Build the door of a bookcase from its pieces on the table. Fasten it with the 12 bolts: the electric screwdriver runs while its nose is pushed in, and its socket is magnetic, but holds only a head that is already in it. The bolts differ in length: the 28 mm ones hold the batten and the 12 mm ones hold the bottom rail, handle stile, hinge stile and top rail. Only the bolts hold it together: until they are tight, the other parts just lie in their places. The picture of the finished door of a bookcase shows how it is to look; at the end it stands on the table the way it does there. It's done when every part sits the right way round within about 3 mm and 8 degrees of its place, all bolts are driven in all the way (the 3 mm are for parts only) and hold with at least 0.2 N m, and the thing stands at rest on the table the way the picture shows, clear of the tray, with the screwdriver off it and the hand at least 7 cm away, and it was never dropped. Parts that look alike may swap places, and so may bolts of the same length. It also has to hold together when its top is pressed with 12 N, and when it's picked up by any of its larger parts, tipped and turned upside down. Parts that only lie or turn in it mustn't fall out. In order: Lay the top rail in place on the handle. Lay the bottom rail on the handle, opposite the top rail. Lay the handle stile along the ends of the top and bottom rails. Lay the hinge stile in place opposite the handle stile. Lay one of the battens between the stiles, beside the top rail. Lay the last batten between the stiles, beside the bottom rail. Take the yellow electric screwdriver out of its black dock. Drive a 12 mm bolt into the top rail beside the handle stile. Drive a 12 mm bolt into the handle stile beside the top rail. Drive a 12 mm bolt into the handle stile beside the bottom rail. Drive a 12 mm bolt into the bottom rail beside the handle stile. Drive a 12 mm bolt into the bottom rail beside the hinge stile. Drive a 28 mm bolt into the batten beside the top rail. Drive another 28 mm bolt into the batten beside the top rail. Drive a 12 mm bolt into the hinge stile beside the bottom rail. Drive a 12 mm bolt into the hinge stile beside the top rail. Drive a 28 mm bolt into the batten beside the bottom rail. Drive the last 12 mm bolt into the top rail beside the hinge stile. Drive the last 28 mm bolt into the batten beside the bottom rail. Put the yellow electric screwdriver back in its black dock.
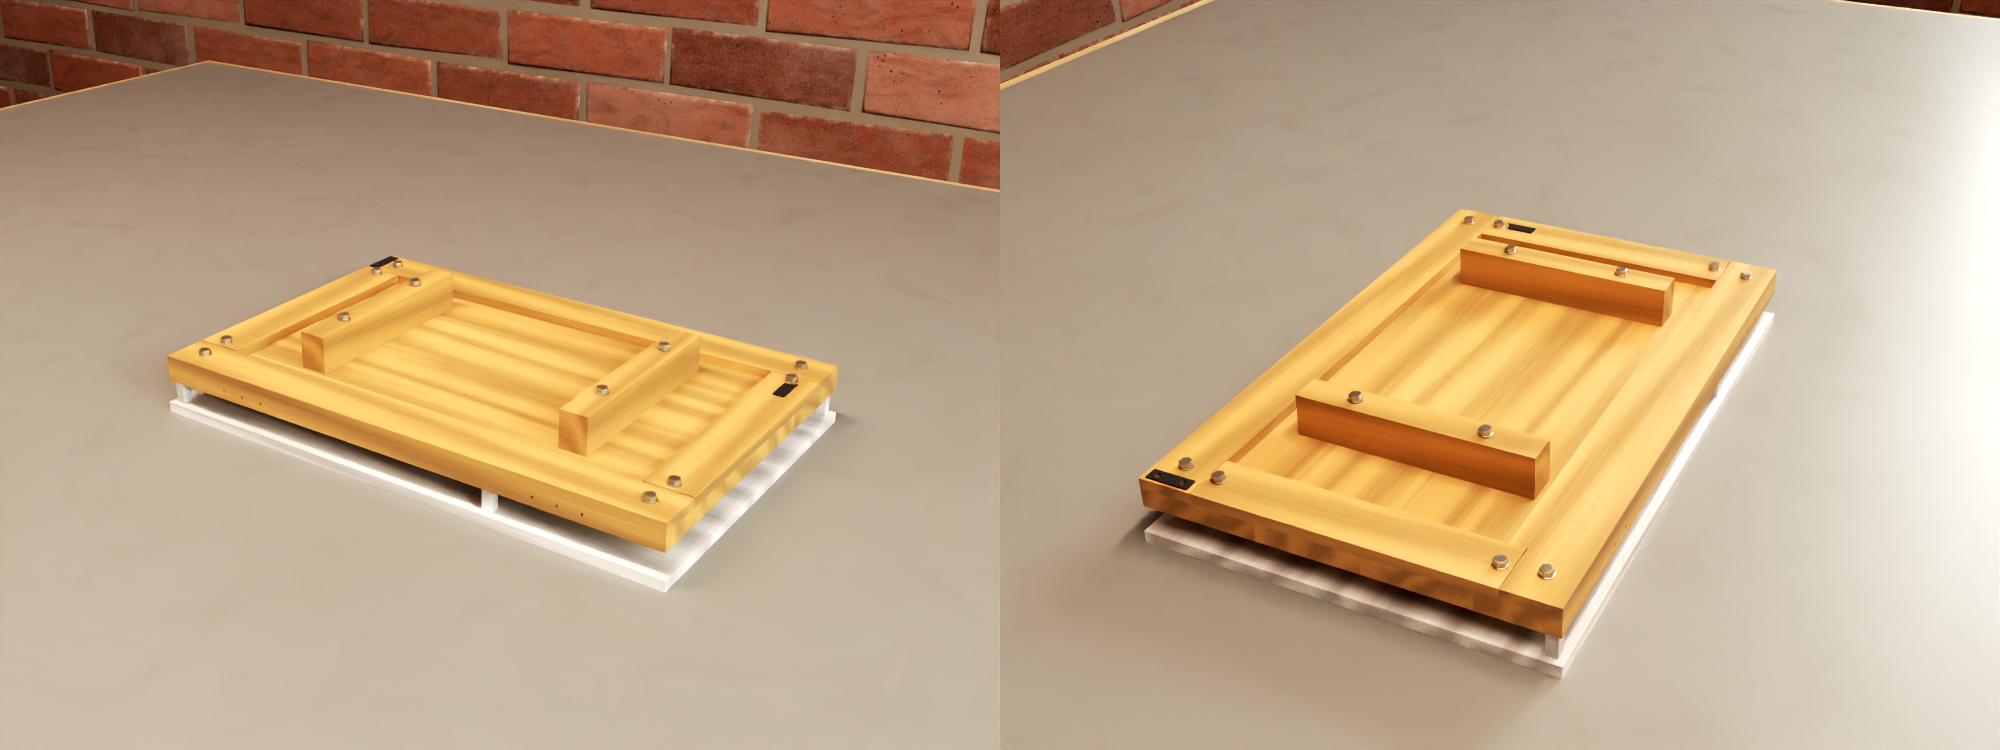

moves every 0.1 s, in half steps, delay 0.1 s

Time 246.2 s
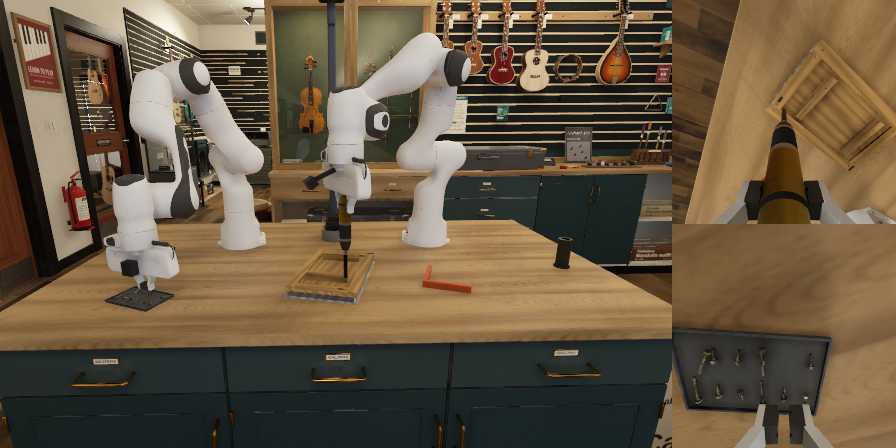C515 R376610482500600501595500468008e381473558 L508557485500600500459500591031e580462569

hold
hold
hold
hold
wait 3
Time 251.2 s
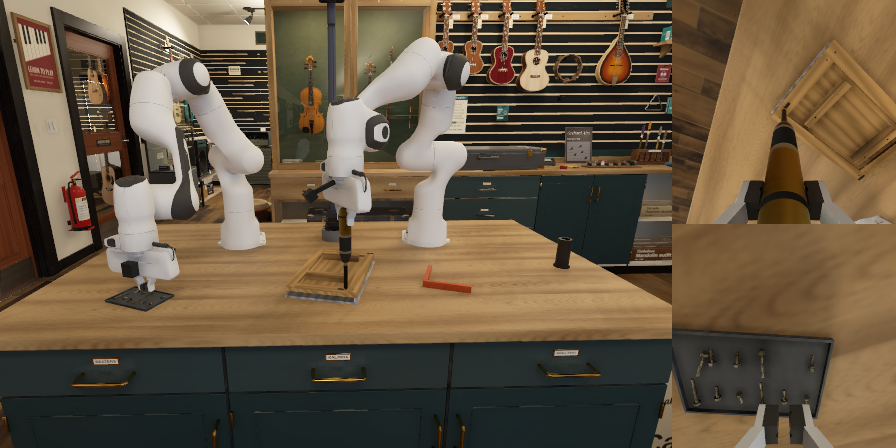C515 R376610482500600500594500467008e381473558 L507564480500600500459500591031e578465564

L502510499
hold
hold
hold
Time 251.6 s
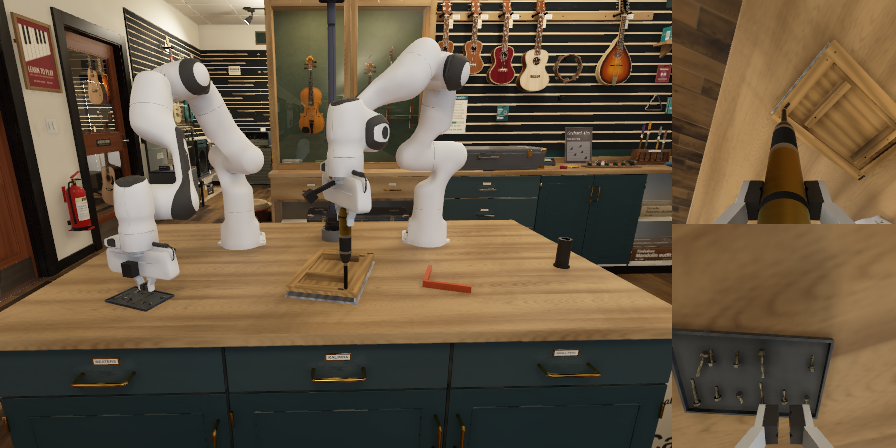C515 R376610482500600500594500467008e381473558 L508564480500600500459500591031e578465564

L501512502
hold
hold
L502510499
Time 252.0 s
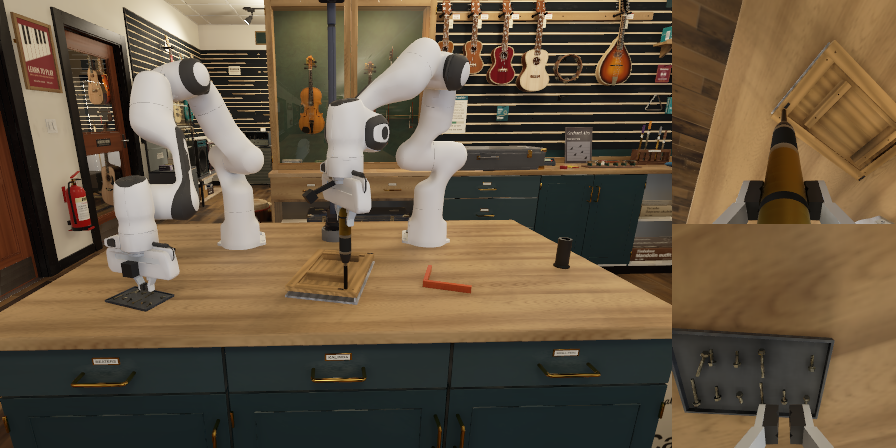C515 R376610482500600500594500467008e381473558 L507564480500600500459500591031e578465564

hold
hold
hold
hold
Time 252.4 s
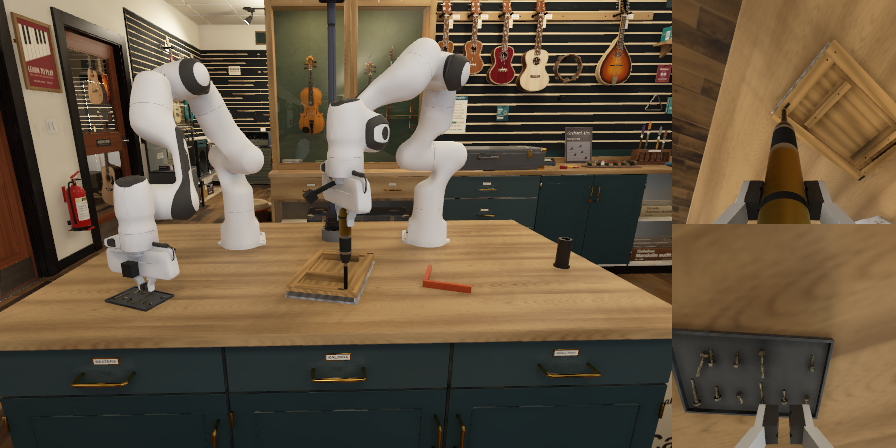C515 R376610482500600500594500467008e381473558 L508565480500600500459500591031e578465563

R499504498
R498516494500498500500 L501510502
R498526492
R498528494500498500500
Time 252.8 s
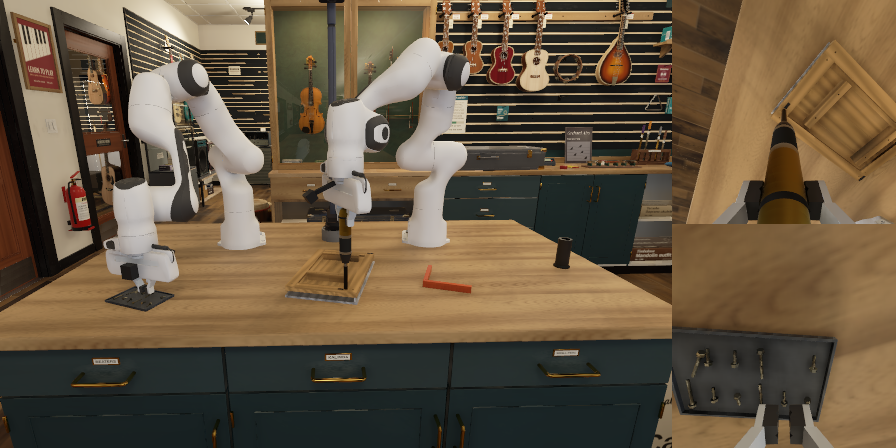C515 R376613481500600501595500468008e380475556 L507565480500600500459500591031e578465564

R499524496 L502510499
R499518498
R499512498
R500508500
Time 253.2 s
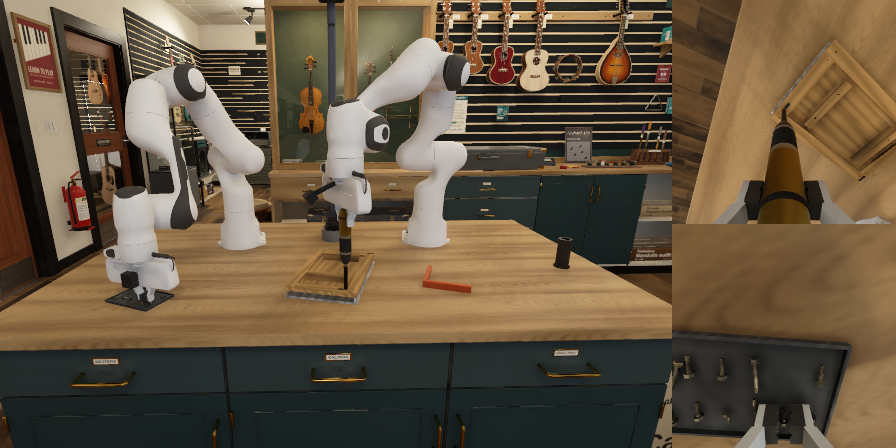C515 R375616481500600500595500469008e379478553 L508565480500600500458500591031e578465563

hold
hold
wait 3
Re489504504
hold
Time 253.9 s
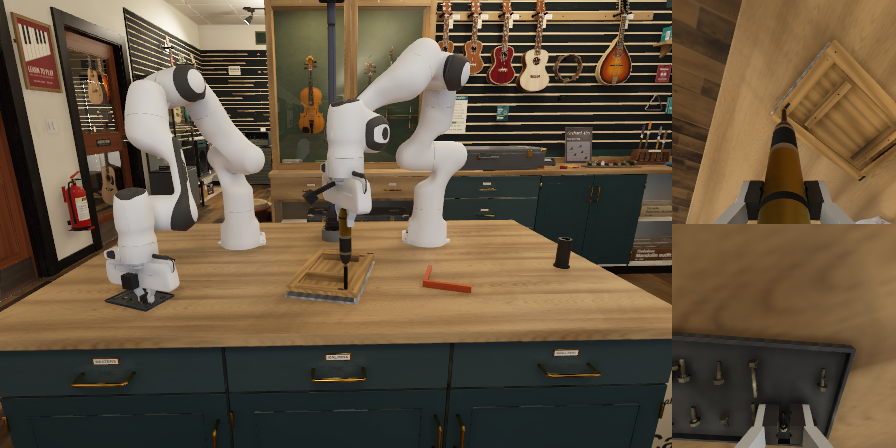C515 R376617481500600500595500469008e378478553 L508565480500600500459500591031e578465563

R498502501
R500500500500498500492
L501510502500494500500
L501510502500486500500
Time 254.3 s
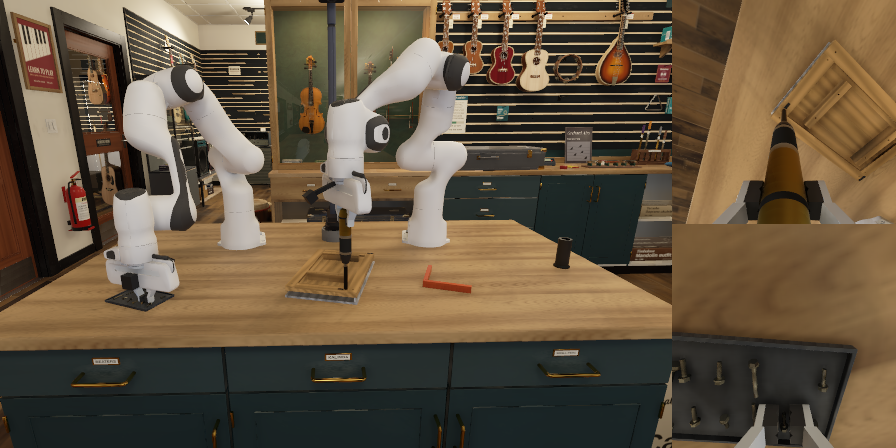C515 R375617481500600500595500469008e377478553 L508565480500600500458500591031e578465563

L502486499501488502500
L502452499
L501446502
L498462501497500499500
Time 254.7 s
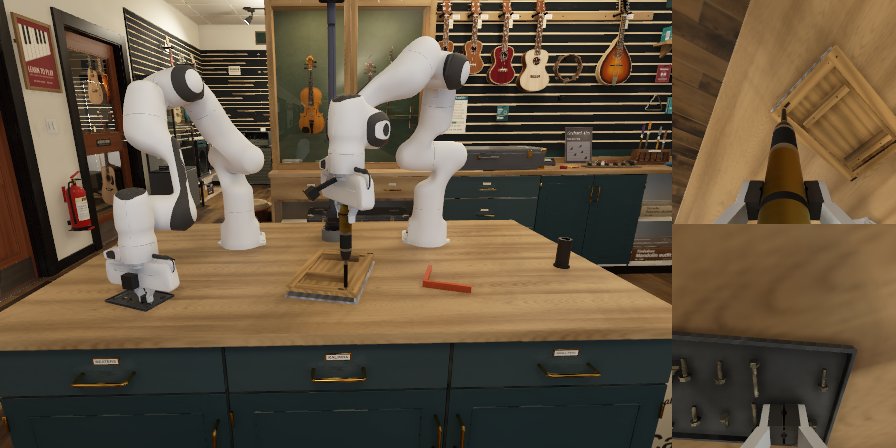C515 R375617481500600500595500469002e377478554 L508559480499600501453499588031e578463567

L502486499
hold
hold
hold
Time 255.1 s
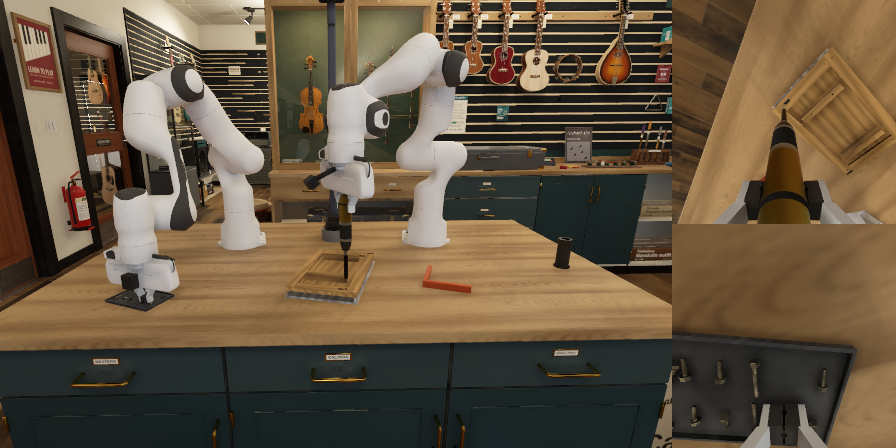C515 R375617481500600500595500469002e377478553 L508556480500600500453500588031e578463568

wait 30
R503490501499506498500 L491492505
R508472504501512496500 L474486519
R519458509505532490500 L452476534500502500500
R536458516513560481500 L433470546
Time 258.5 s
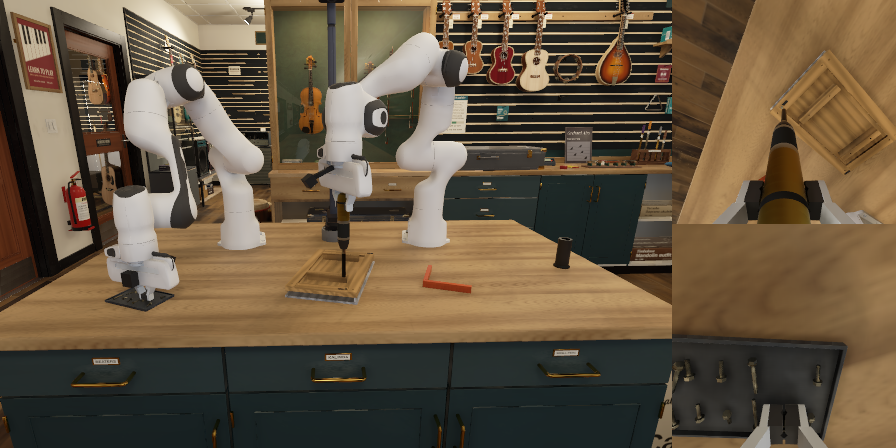C515 R377612482503600501591497458002e378475557 L503554484500600500453500588031e577462569

R548462525520580477500 L419462555500504500500
R553464529524588476500 L415460556
R554466531530590476500 L415460556500504500500
R556470531535588478500 L413460557
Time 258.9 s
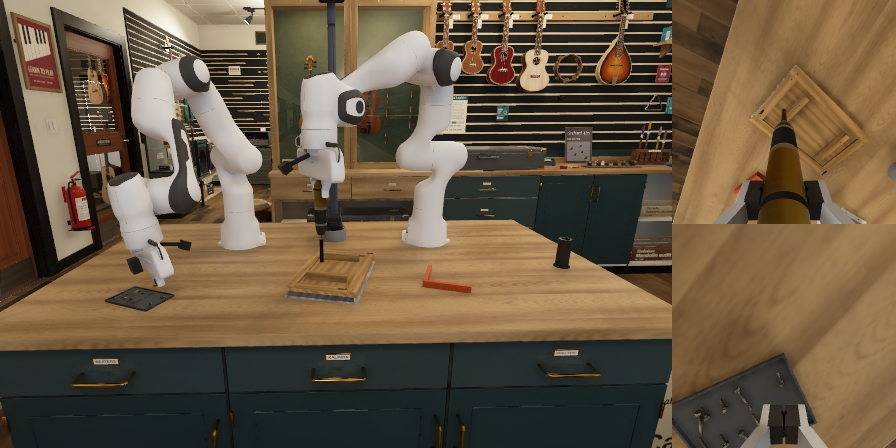C515 R388604487524597509546497412002e382469563 L485546496500600500455500589031e572462571

R555474529540586479500 L413456557500504500500
R558476530546584481500 L412456555
R558476530551582482500 L413458557501504502500
R562476529554580485500 L416458558
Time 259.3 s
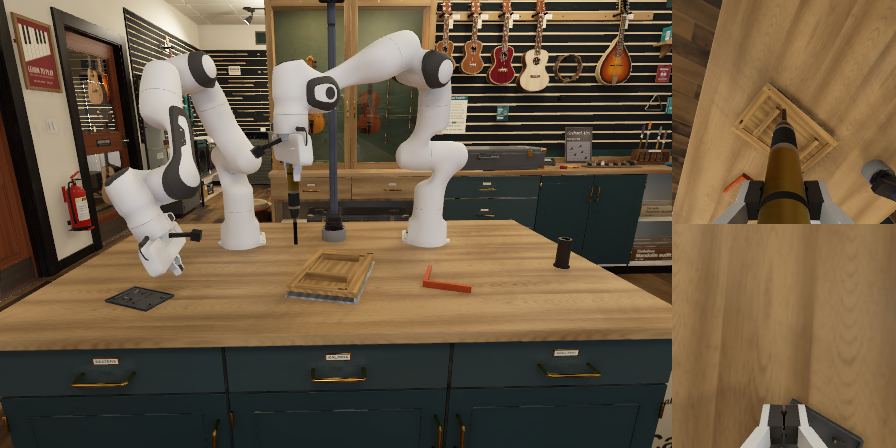C515 R400599494545588517486526404002e385466565 L466537508500600500457500590031e567464571

R562478531558576486500 L419458557
R562480531563574488500 L424460551500504500500
R560480529566570490500 L435470541
R558482532570566490500 L446482530
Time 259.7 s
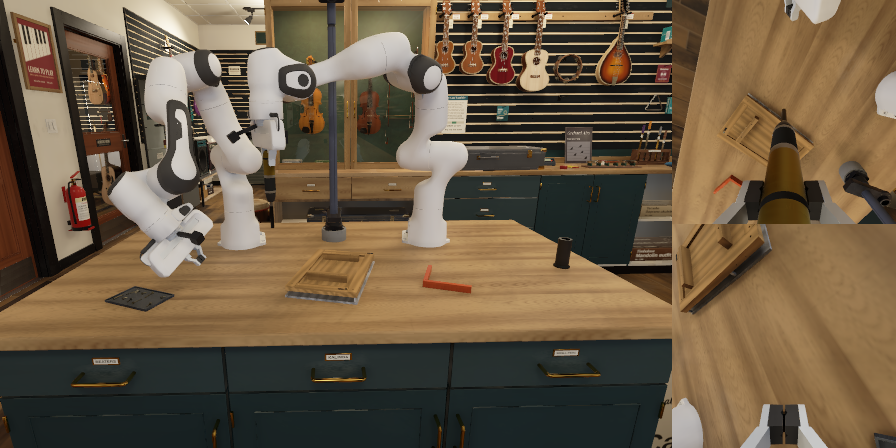C515 R412595499561576523448560439002e388465565 L452529518500600500458500591031e559468569

R558484532575562493500 L465496515
R560482531578558494500e494506494 L485506500
R561482533580554496500 L496510493
R556482532583550497500 L499504496
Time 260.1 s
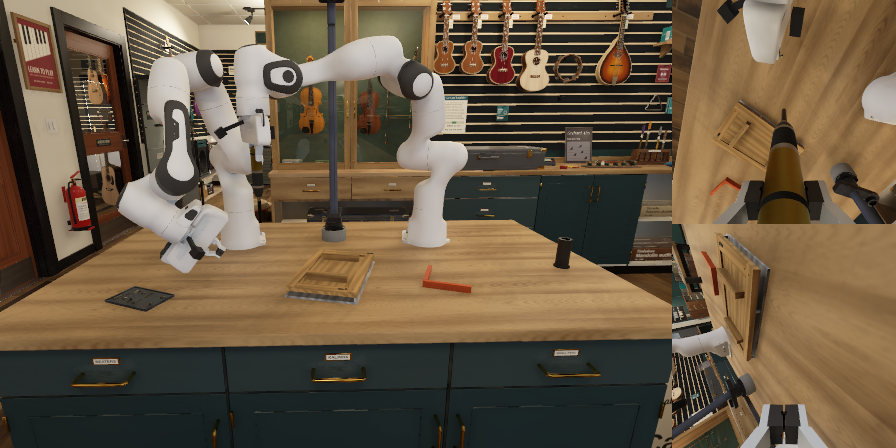C515 R425591506576558529438578508002e388466564 L446529520500600500458500591031e556470567

R558482532587544498500
R558482530589540497500
R556484531587534498500
R551486528582528499500
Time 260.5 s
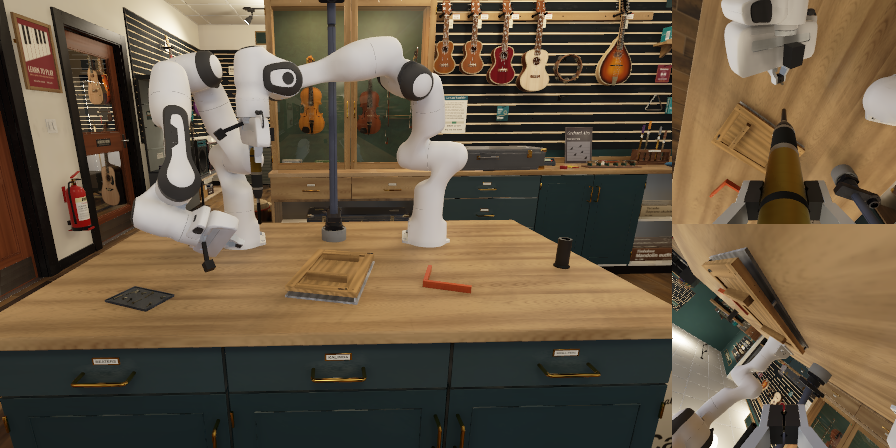C515 R437587513587537533452551571002e388468561 L446530520500600500458500591031e556470568

R543486524571520500500
R535488518559514500500
R524490511542508499500
R515494508527504498500
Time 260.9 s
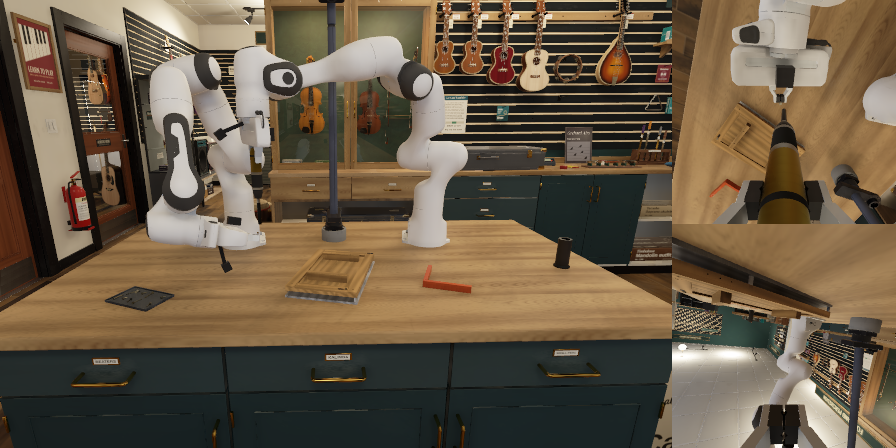C515 R447584518592519535464506593002e388470558 L446530520500600500458500591031e556470568

R506496505513502500500
hold
R500500500500500500500
hold
